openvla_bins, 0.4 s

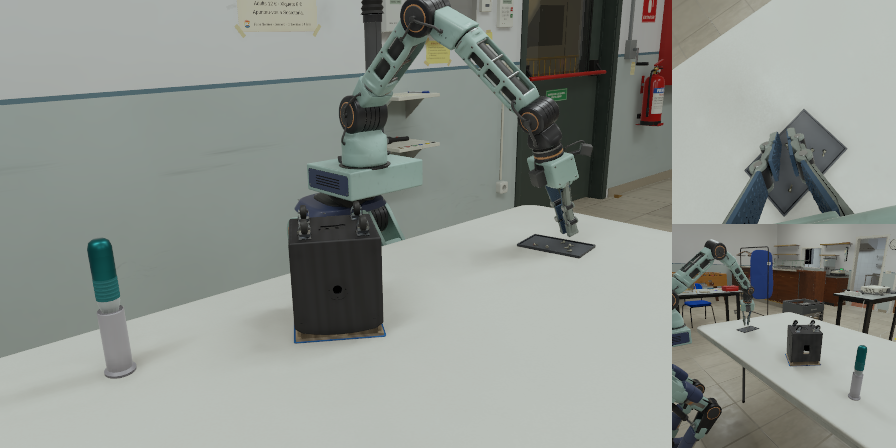R 544 4 1350, 37 86 35, 26 27 -93, 12. Base. Camera 1216, -5 -96 -28

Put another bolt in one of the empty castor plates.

126 135 129 127 131 129 23 128 128 128
